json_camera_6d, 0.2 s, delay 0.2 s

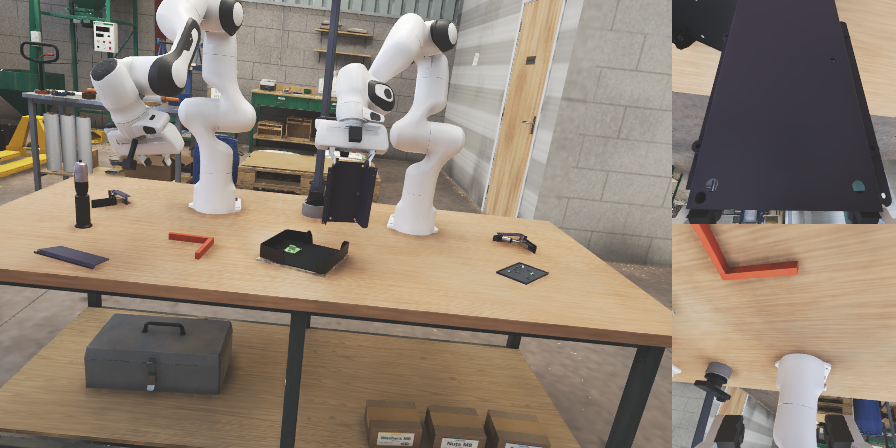R -492 -172 1358, 18 69 70, -96 -1 26, 48. L 43 -169 1347, -1 97 -22, 98 5 19, 75. Camera 527, 10 -95 -30
{"right": {"position": [-0.492, -0.172, 1.358], "rotation": [-0.190, 0.727, -0.660, -0.965, -0.013, 0.263], "gripper": 0.048}, "left": {"position": [0.043, -0.169, 1.347], "rotation": [-0.197, 0.217, 0.956, 0.980, 0.052, 0.191], "gripper": 0.075}}

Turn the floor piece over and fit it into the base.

{"right": {"position": [-0.416, -0.153, 1.340], "rotation": [-0.202, 0.844, -0.497, -0.940, -0.024, 0.341], "gripper": 0.048}, "left": {"position": [0.003, -0.168, 1.333], "rotation": [0.034, 0.271, 0.962, 0.983, 0.167, -0.082], "gripper": 0.080}}
